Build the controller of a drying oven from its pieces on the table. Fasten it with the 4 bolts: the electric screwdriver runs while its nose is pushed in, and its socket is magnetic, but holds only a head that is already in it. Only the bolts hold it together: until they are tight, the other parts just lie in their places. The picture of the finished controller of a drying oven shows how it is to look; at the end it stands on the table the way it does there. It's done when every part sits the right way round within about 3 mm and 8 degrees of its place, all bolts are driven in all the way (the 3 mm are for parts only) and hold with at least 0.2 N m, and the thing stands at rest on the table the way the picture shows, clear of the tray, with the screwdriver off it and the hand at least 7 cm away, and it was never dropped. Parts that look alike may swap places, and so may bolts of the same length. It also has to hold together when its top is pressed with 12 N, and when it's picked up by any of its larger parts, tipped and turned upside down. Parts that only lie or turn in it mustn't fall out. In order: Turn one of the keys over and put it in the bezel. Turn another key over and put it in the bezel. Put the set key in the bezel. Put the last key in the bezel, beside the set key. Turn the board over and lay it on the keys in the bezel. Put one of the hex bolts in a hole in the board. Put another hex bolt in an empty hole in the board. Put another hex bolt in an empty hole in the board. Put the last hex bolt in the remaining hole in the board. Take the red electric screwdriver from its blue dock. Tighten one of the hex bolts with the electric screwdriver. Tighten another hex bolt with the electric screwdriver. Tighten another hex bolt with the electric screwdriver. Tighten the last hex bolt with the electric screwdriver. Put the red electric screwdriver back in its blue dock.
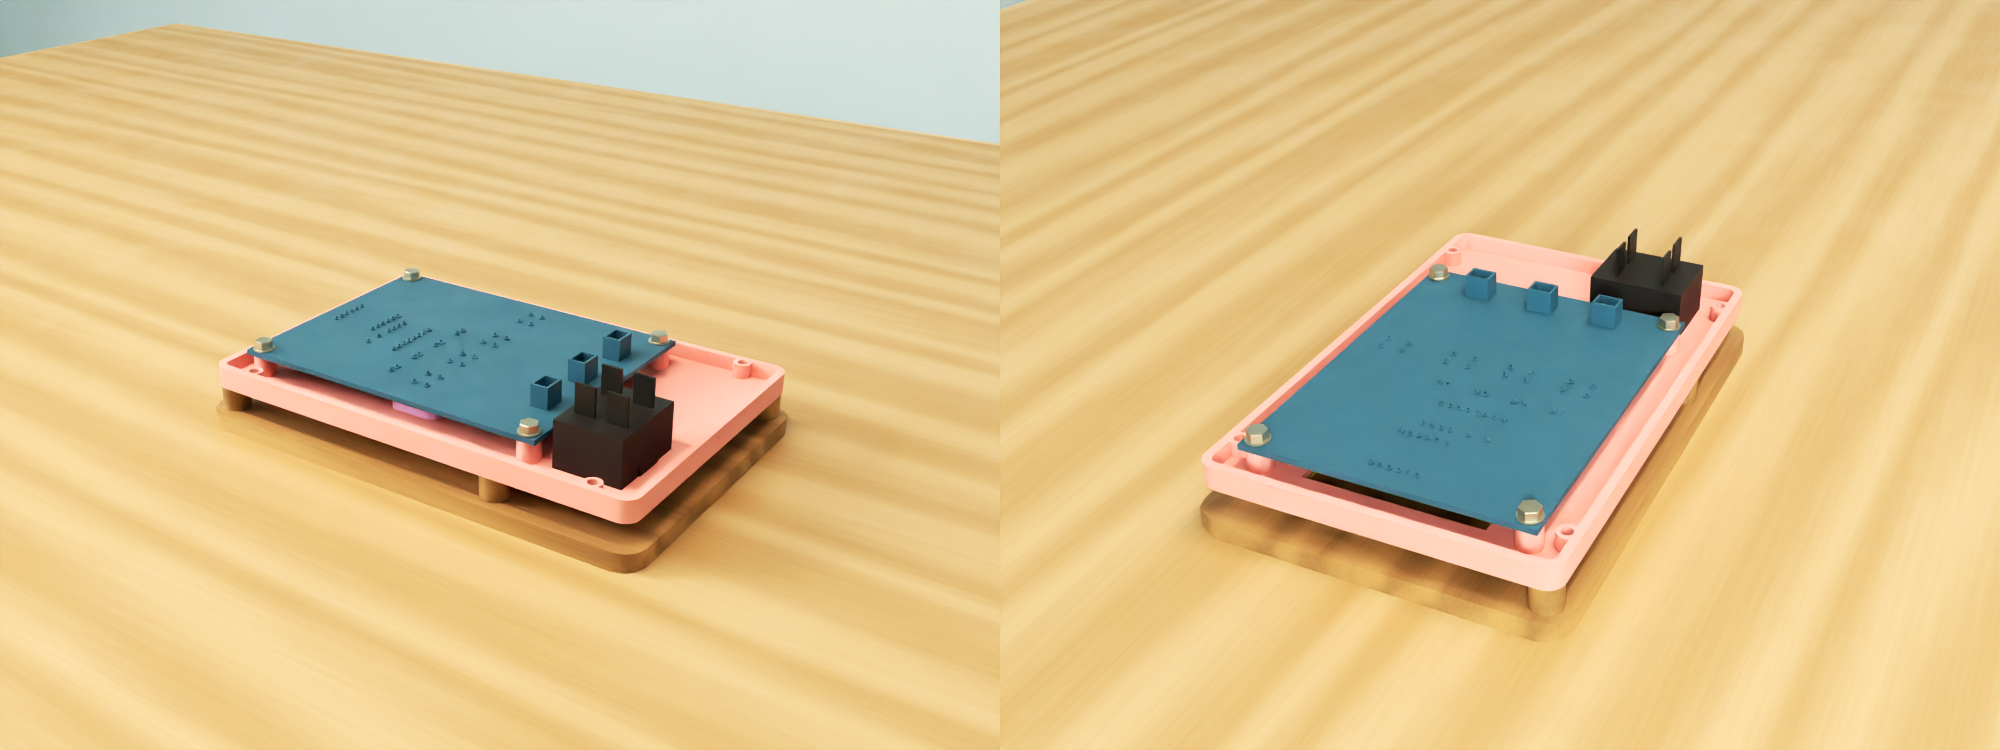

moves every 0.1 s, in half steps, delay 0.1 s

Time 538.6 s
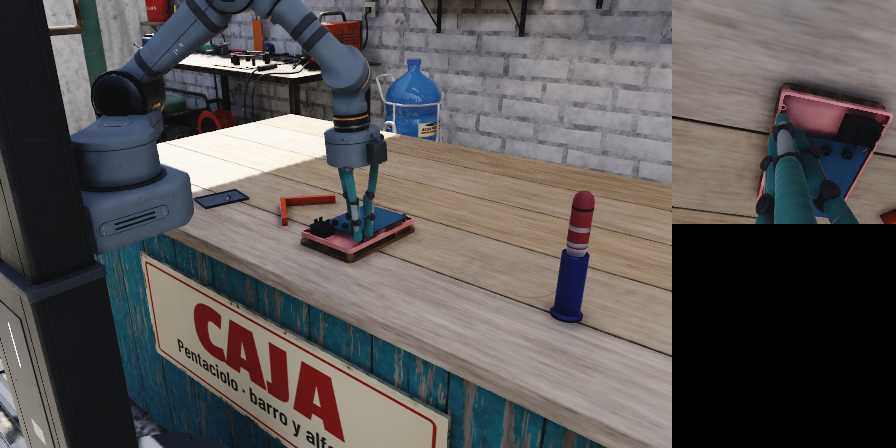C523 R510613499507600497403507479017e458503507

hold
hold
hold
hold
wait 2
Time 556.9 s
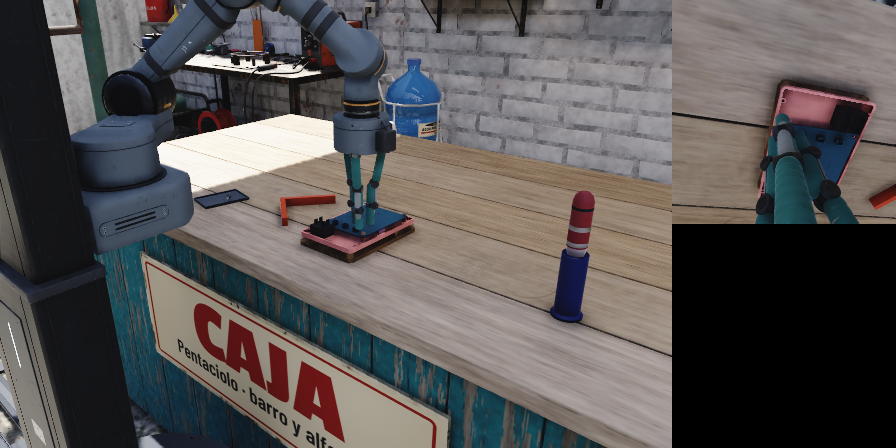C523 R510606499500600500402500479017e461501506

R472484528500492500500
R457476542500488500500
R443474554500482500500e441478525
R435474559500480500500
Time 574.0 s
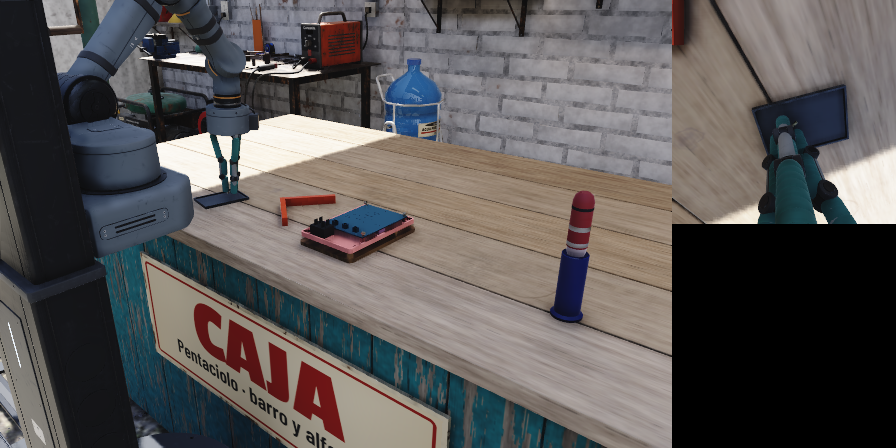C523 R433616580494600498458496409012e414500547

R531494514498468547500
R534498514501466552500
R532498516508464554500
R532498518515466552500
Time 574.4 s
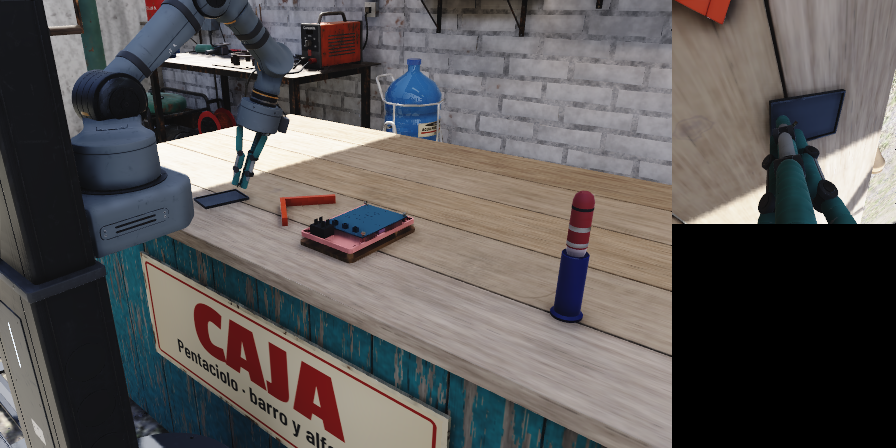C523 R439614582468594491480484403012e436508556

R532498518521468550500
R534498517527470547500
R535500516534472545500
R535500516541474544500
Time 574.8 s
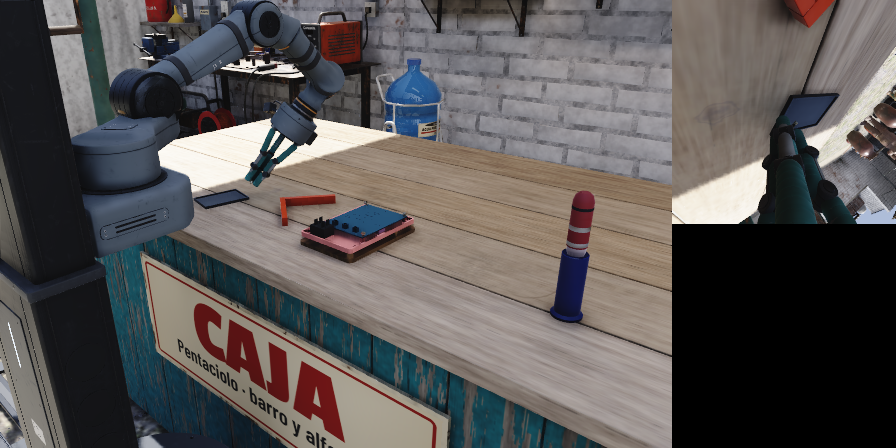C523 R446614586438578488511493401012e461524561

R535500516547478538500
R534500517551482534500
R532500516554486528500
R532498516557490523500
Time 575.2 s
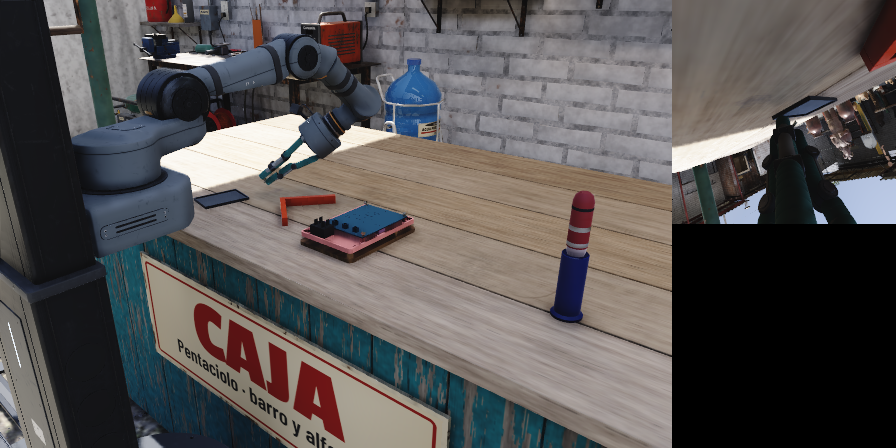C523 R454613590417556496528534410012e479540559

R532496516559492517500
R533496513561494513500
R531498511562498509500
R531500511562502506500
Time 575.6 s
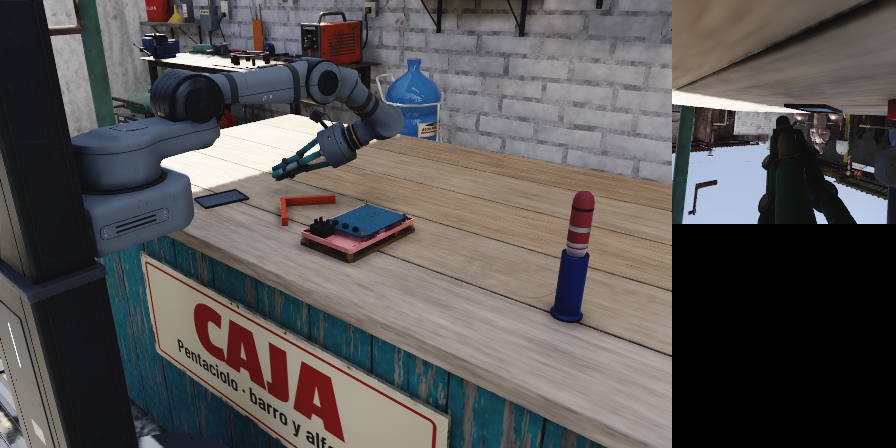C523 R461613593410543511526572436012e489551552

R525502511557504500500
R521506510550504499500
R516514507535504499500
R510522504521502499500
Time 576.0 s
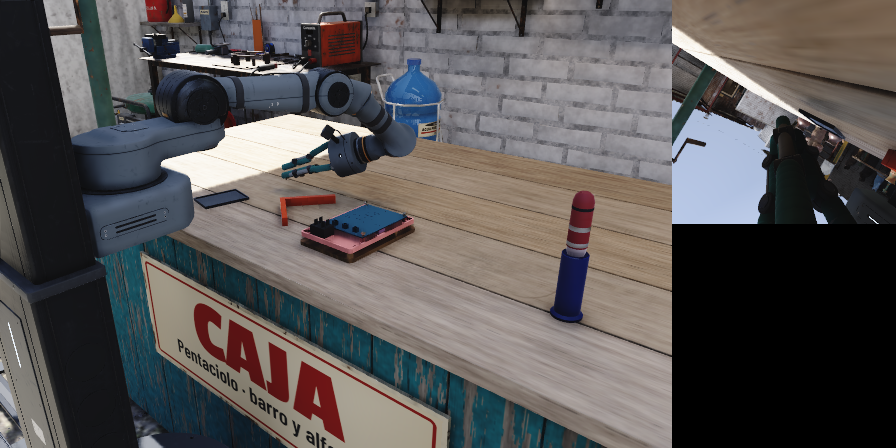C523 R467613595410533528524592468012e494556546

R503526503510502499500
R501524501504502499500
R501516499
R501510499
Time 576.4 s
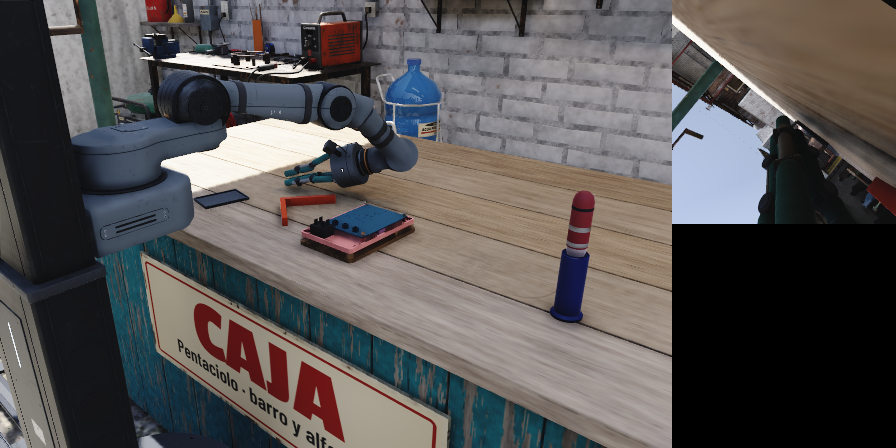C523 R468618596410529533524595482012e495562544

R501506501
R501502501500500500514
R501500501500500500507
hold
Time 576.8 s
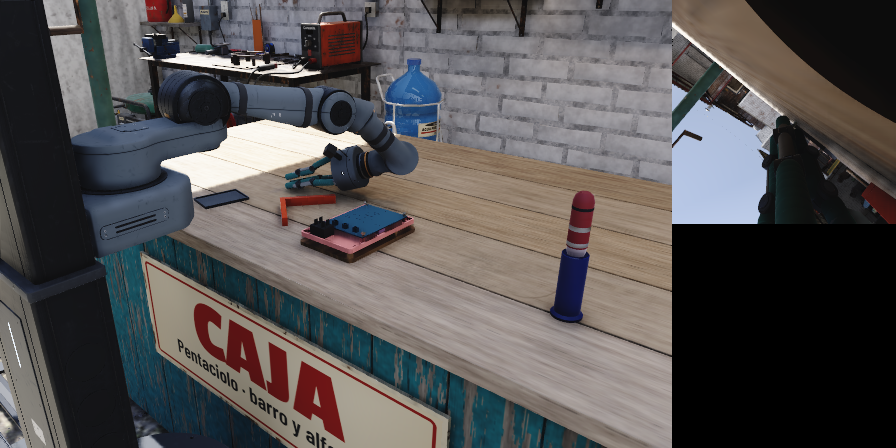C523 R469619596411529534525595482013e495564544

hold
hold
hold
hold
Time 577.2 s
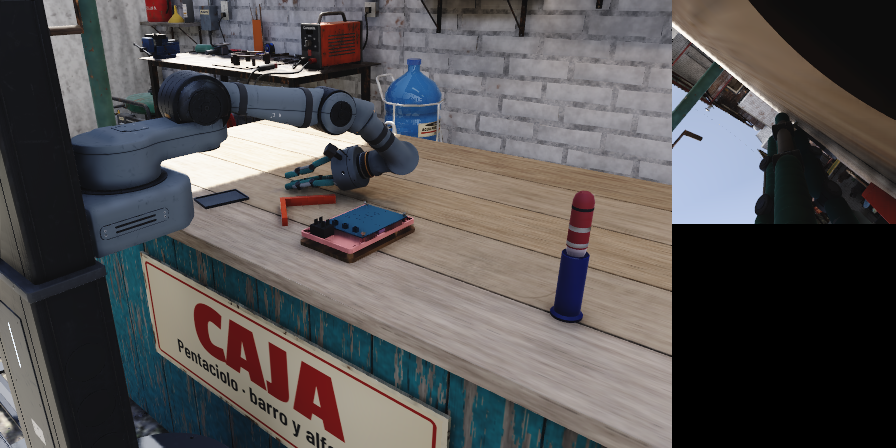C523 R469619596411529534525595482019e495564544

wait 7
R503496500
R508492497
R513488496
R514484494497500497500
R513480499494500494500
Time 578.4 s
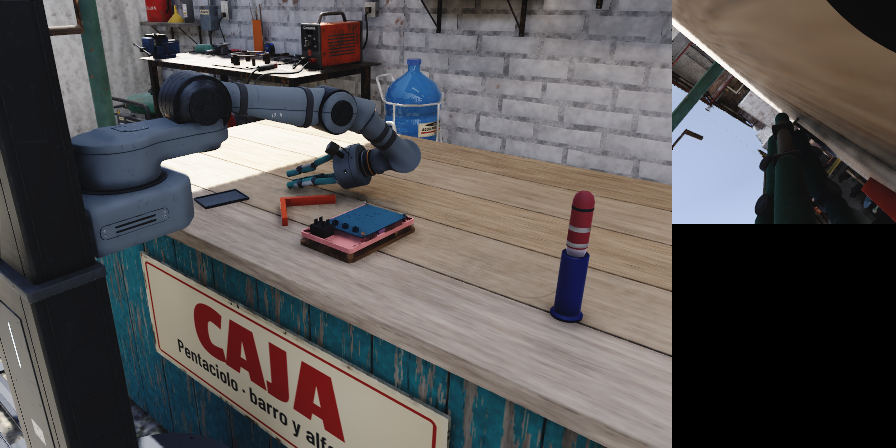C523 R470618596411530534525595482019e496563543

R508478500492500486500e490440513
R503482500484502476500
R497486500477504466500
R494488500475504458500
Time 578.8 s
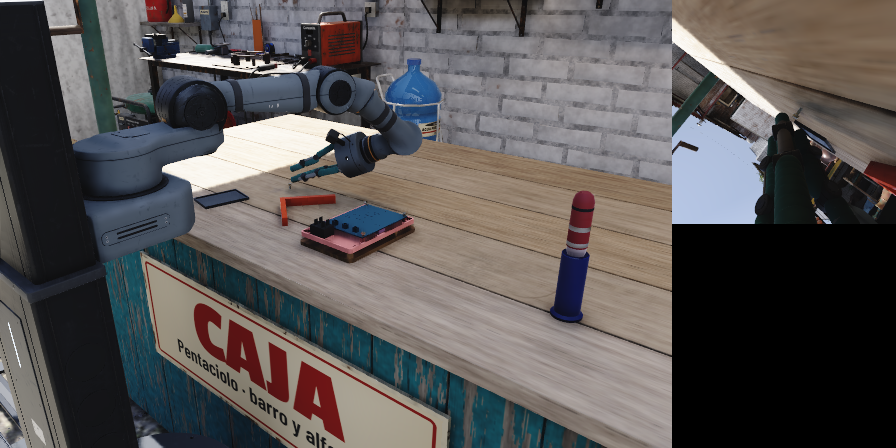C523 R472614595415541532534591475019e494550545

R494494500473506456500
R496496501472506455500
R497496503472506455500
R494496506473508453500
